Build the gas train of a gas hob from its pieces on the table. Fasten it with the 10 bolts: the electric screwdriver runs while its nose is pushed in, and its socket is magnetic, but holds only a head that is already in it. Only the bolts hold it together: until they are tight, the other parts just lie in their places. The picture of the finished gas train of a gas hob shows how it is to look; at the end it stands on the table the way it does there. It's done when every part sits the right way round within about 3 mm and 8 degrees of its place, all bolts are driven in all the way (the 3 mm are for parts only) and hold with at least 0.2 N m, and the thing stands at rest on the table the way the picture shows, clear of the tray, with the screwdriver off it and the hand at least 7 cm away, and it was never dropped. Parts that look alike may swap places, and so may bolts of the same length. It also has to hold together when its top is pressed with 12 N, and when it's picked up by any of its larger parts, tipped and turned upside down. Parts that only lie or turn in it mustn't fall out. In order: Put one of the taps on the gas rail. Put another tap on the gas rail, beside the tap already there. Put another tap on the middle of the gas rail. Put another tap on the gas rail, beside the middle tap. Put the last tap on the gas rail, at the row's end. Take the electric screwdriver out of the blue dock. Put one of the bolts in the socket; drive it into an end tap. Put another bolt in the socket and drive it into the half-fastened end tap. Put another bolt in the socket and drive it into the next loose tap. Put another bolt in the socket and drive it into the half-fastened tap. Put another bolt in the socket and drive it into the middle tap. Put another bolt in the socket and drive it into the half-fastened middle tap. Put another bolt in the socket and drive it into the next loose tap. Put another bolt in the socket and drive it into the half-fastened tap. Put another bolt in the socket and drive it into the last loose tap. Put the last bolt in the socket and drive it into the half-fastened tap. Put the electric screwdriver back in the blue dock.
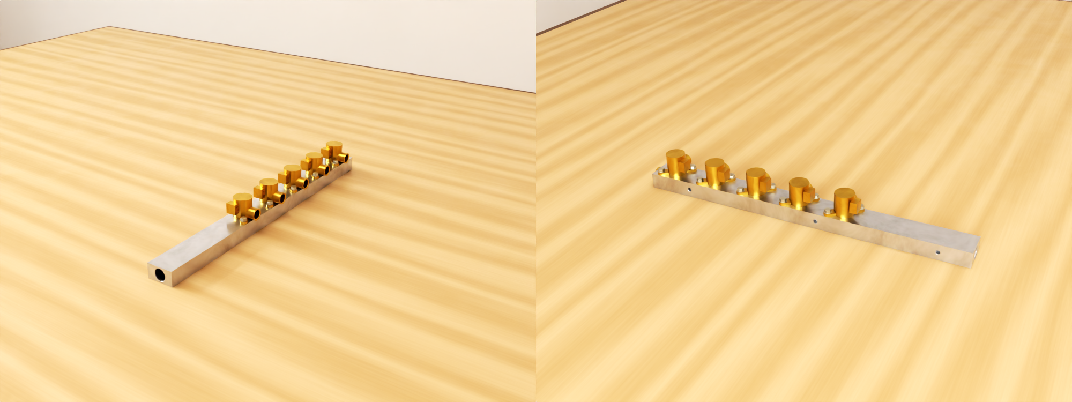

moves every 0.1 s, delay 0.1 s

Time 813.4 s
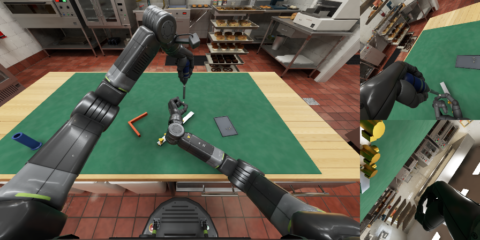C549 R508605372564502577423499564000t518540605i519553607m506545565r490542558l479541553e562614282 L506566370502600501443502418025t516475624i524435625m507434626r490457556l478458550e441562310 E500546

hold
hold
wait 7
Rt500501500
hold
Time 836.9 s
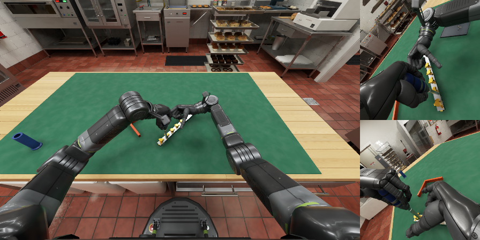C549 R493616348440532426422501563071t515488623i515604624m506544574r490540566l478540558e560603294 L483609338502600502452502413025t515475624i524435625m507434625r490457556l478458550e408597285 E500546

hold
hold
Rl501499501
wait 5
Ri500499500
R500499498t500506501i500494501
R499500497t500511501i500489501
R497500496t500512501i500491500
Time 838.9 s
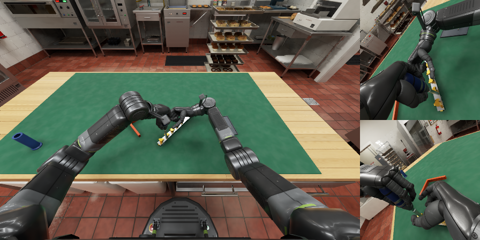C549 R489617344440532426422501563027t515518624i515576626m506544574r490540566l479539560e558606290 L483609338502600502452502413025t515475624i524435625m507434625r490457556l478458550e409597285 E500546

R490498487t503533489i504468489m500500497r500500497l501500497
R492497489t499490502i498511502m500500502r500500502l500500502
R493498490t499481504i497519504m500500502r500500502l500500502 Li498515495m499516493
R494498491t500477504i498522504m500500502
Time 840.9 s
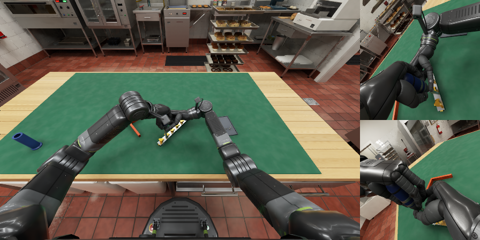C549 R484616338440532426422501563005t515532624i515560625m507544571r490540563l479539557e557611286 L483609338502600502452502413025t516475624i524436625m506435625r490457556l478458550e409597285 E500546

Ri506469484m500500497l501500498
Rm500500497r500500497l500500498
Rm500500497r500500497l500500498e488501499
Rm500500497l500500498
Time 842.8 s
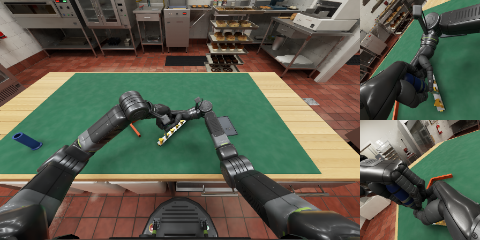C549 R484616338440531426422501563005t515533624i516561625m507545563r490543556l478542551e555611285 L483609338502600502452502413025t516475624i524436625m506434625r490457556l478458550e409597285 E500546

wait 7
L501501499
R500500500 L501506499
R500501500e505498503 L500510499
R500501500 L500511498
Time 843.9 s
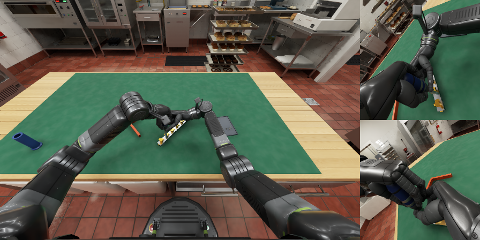C549 R484617338440532426422501563005t515533624i516560625m507545563r490543556l478542551e555611286 L484610338502600502452503413025t516475624i524436625m506435625r490457556l478458550e409597284 E500546

R501500500 L500512499t502466487
L500512499
Re503499502 Lt503466487
R500498500
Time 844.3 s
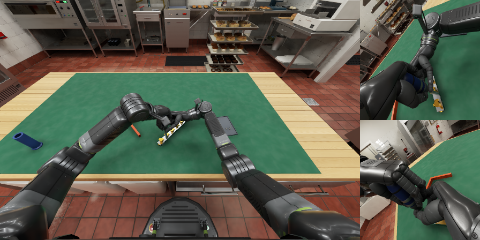C550 R480618334440532427423501564005t514533624i516561625m507545563r490543556l478542551e552611282 L480611334502600502451503413025t516475624i524436625m506435625r490457556l478458550e404598281 E500546

L500511499
hold
Li498515495
R500498501 L499511498
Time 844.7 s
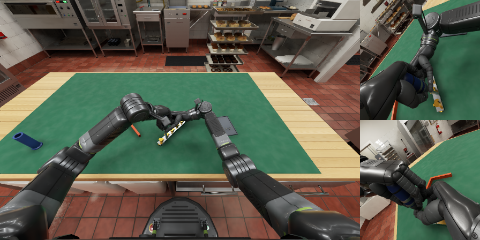C550 R480618334440532427423501564005t514533624i516561625m507545563r490543556l478542551e553611282 L480611335502600502451503413025t516475624i524436625m506435625r490457556l478458550e404598281 E500546

hold
R500499500t505533485 L500511499
R501499501
R501499501 L500511499
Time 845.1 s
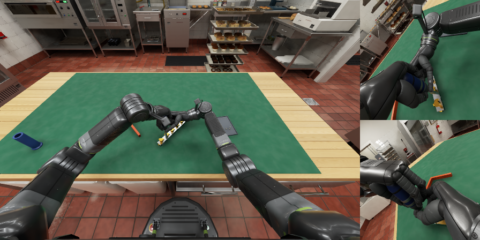C550 R480618334440532427423501564005t514533624i516560625m507545563r490543556l478542551e553611282 L480611335502600502451503413025t516475624i525436625m506435625r490457556l478458550e404598281 E500546

hold
hold
L500511499
hold
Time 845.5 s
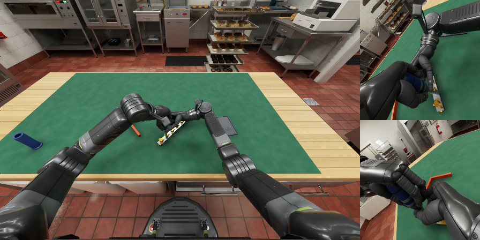C550 R480618334440532427423501564005t514533624i516561625m507545563r490543556l478542551e553611282 L480611335502600502451503413025t516475624i525436625m506435625r490457556l478458550e404598281 E500546

R500499501 L500512499
hold
hold
Rt505533485
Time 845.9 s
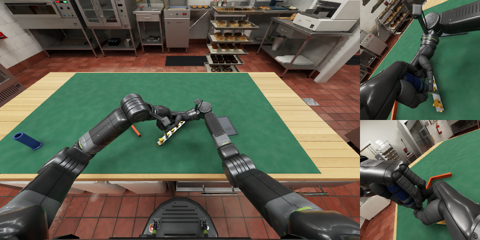C550 R480618334440532427423501564005t514533624i516560625m507545563r490543556l478542551e552611282 L480611335502600502451503413025t516475624i525436625m506435625r490457556l478458550e404598281 E500546

L500512499
R501499500
hold
hold
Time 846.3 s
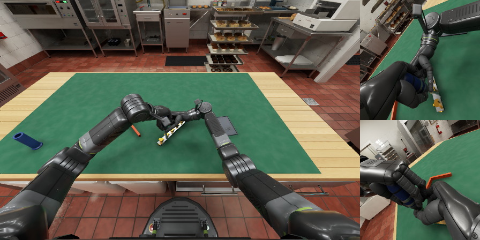C550 R480618334440532427423501564005t515533624i516561625m507545563r490543556l478542551e552611282 L480611335502600502451503413025t516475624i525436625m506435625r490457556l478458550e404598281 E500546

hold
hold
hold
Rt507531486 Lt498466487
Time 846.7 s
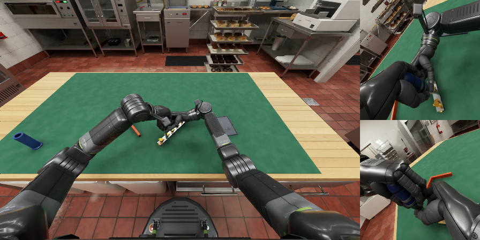C550 R480619334440532426423501563003t513534624i516560625m507545563r490543556l478542551e553611282 L480611335502600502451503413024t520475624i524436625m506436624r490457556l478458550e404598281 E500546

hold
L500511498
R501498502
hold
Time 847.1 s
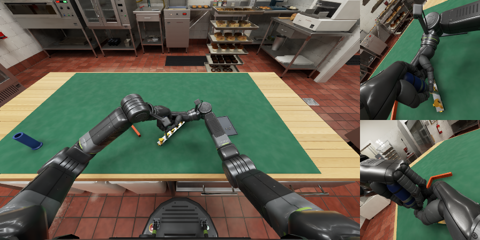C550 R480619334440532426423501563003t514534624i516560625m507545563r490543556l478542551e553611281 L480611335502600502451503413024t520475624i525436625m506436624r490457556l478458550e405598281 E500546

hold
Ri506470485
hold
hold
hold
hold
hold
hold
Rt507532485
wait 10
Rt508532485
hold
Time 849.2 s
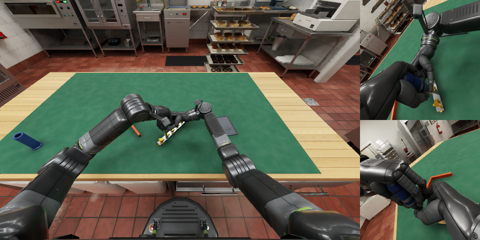C550 R480619334440532426423501563004t514534624i516560625m507545563r490543556l478542551e553611281 L480611335502600502451503413024t519475624i525436625m506436625r490457556l478458550e404598280 E500546

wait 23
Rt508532485
L501509498
R501497501 L500502498
R501496500 L500497499
L501497499
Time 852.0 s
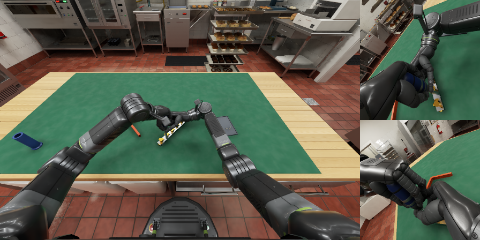C550 R480618334440532427423501564003t515534624i516560625m507545563r490543556l478542551e553611281 L480610335502600501451502413025t519475624i525436625m506435625r490457556l478458550e405597281 E500546

hold
L501500498
Rt505521492i504480492
Rt501505499i501495499
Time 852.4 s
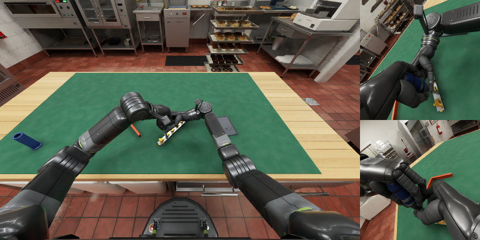C549 R484618338440532426422501563003t515534624i516560625m507545563r490543556l478542551e557611286 L483610339501600501452502412025t519475624i525436625m506435625r490457556l478458550e409597285 E500546

Rt500499500i499500500
Rt499499500i498501500
Rt500499499i499501499
Rt501499499i500502499
Rt501493500i500507500m500500502r500499502l500499501
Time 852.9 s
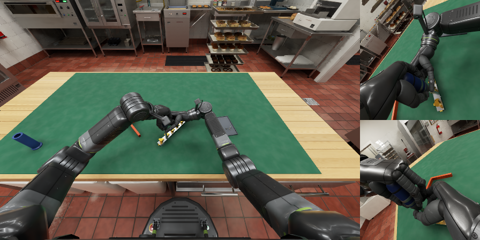C549 R484618338440532426422501563008t515530624i515562625m507545563r490543556l478542551e557611286 L483610339501600502452502413025t519475624i525436625m506435625r490457556l478458550e409597285 E500546

Rt501488500i500513500m500497504r500500504l501497503
Rt500490501i500509501m500499506r500499505l501498505
Rt500495500m499500506r500497505
Rm499500506r500497504l500500502 Lt501466487
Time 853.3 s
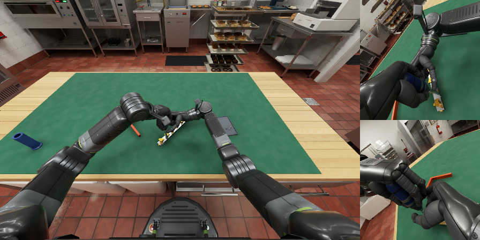C549 R484618338440532426422501563022t516521624i515573625m507543566r490543560l479539554e557611286 L483610339501600502452502413025t519475624i525436625m506435625r490457556l478458550e409597284 E500546

Rt500501500m500500505r500498503l500500503
R501500500m500500504r500500502
R501502501502500498500r500500502l500500503 Lm499516493
R502504503505501497500
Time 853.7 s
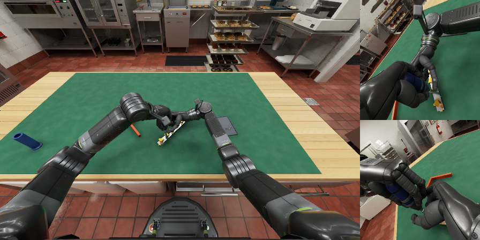C549 R484618338440532426422501563023t515520624i515574626m506543574r490540564l479539558e557611286 L483610339501600502452502413025t519475624i525436625m506435625r490457556l478458550e409598284 E500546

R503507507508502495500r500500502
R505508512510503494500
R507507518510503493500
R510506522510503493500
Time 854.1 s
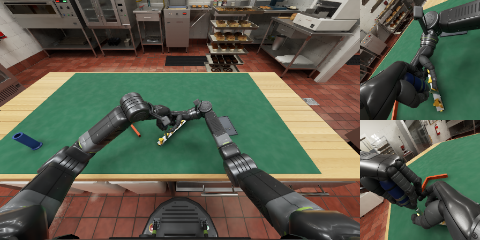C549 R485622341441542431424500565023t515521624i515574626m506543574r490540566l478539559e558610287 L483610338501600502451502413024t519475624i525436625m505436625r490457556l478458550e409597285 E500546

R511505525510503494500
R511505525510503494500
R510504525510503494500
R509505523510503493500
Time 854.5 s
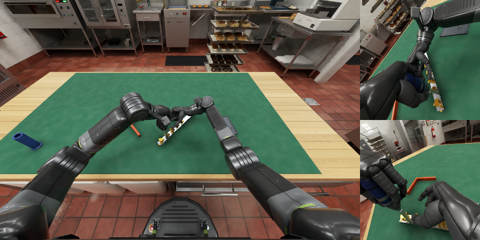C549 R489625353443558441427497568023t515521624i515574626m506543574r490540566l478539559e559604293 L483610338501600502451502413024t519475624i525436625m505436625r490457556l478458550e409597284 E500546

R509506522509503494500
R508508519507503495500
R505511514505502497500
R503513508504501498500
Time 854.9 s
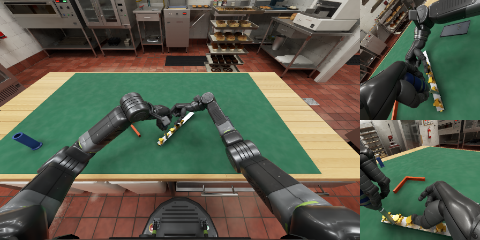C549 R492629362446568450429495570023t515521624i515574626m506543574r490540566l478539559e559600296 L483610338501600502451502413024t519475624i525436625m505436625r490457556l478458550e409597284 E500546

R501513503
R502511501501501499500
R502509500
R502506500
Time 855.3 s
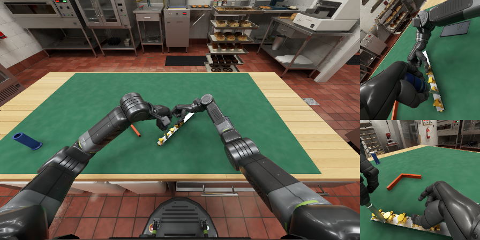C549 R493634364446570453429494571023t517521624i515574626m506543574r490540566l478539559e558599297 L483610338501600502451502413024t519475624i525436625m505436625r490457556l478458550e409597284 E500546

R502506499t496499500
R501505499t494499500
Rt492499500
Rt491499500 Lt500466487
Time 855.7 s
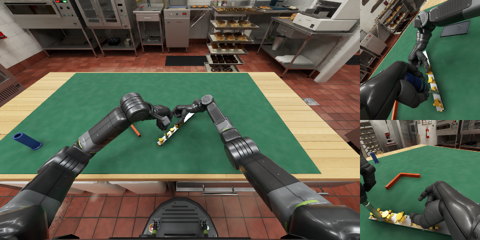C549 R493634365446570452429494571022t521521624i515574626m506543574r490540566l478539559e557598298 L483611339501600502452502413024t519475624i525436625m505436625r490457556l478458550e408598285 E500546

Rt490499500
Rt488499500
Rt487498500
Rt487498500 Li496516494
Rt486499500
Rt485499499
Lm501516493
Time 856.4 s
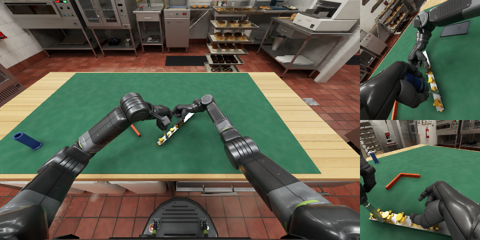C550 R490634360446570453430494571023t519521625i515574626m506543574r490540566l478539559e553598293 L480610334502600502451502413025t518475624i523435625m505435625r490457556l478458550e405597281 E500546

Rt484499499
Rt484499499
Rt483499499
Rt483499498
Rt483499498 L500499500
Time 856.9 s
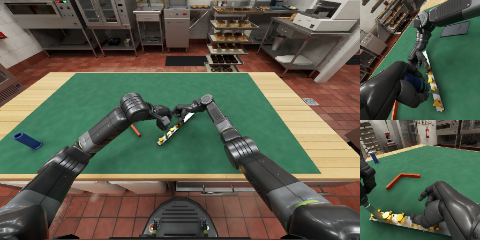C550 R489633360446570453430494571023t518520625i515574626m506543574r490540566l478539559e553598293 L480610334502600502451502413025t518475624i523435625m506435625r490457556l478458550e405597281 E500546

Rt482499498 L500498500
Rt482499498 L501496500
hold
Rt481499497
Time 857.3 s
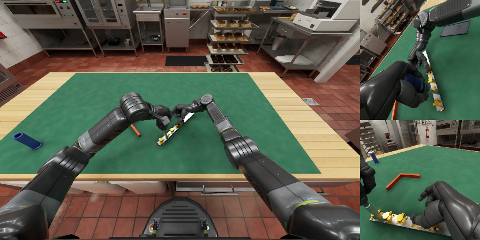C550 R489633360446569452430494571024t517520625i515574626m506543574r490540566l478539559e553598293 L480610334502600502451502413025t518475624i523435625m506435625r490457556l478458550e405597281 E500546

Rt481500497 L501495500
hold
Rt481500498 L501495500
L501496499
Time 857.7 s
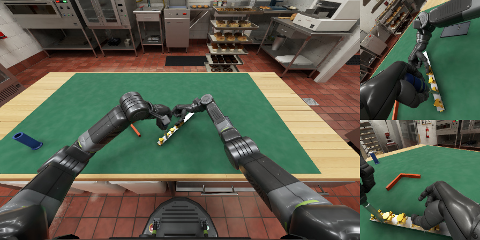C550 R489633360446569453430494571024t516520624i515574626m506543574r490540566l478539559e554598293 L480609334502600502451502413025t518475624i523435625m506435625r490457556l478458550e405597281 E500546

Rt481500498 L501496500
L501495500
Rt480501497 L500494500
R503507499 L500490500
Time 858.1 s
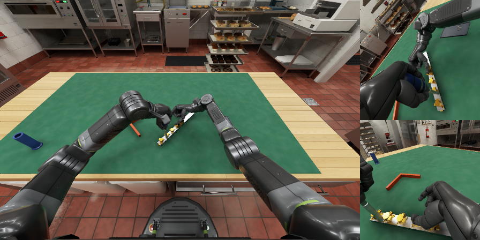C550 R489633360446569452430494571024t516520624i515574626m506543574r490540566l478539559e553598293 L480608334502600502451502413025t518475624i523435625m506435625r490457556l478458550e405597282 E500546

R502505499 L501484500
R502500499 L502477501
R502493499 L501470501
R503486500t485500498 L501465500
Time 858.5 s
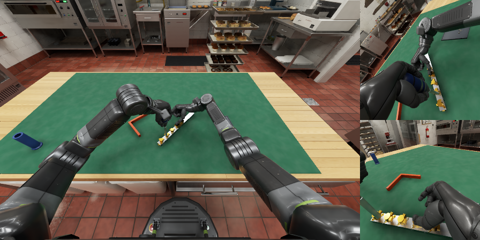C550 R489632360446570453430495571023t509521623i515574626m506543574r490540566l478539559e554598293 L480601334502600502451502413025t518475624i523435625m506435625r490457556l478458550e406594284 E500546

R502484499t492499499 L501463498
R501484498t509499502 L501464497
R501490497t515500503 L500468497
Rt515500502 L500474498
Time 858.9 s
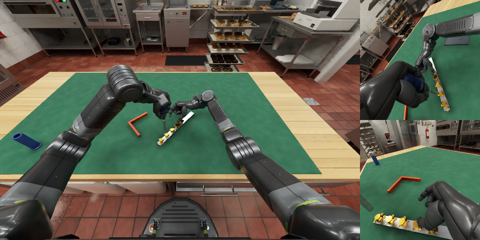C549 R493627364447570453430494571024t506520624i515574626m506543574r490540566l478539559e559599296 L483586338502600502452502413025t518475624i523435625m506435625r490457556l478458550e412586294 E500546

L500483499i499515495
L500489500m499517492
hold
Li497515495
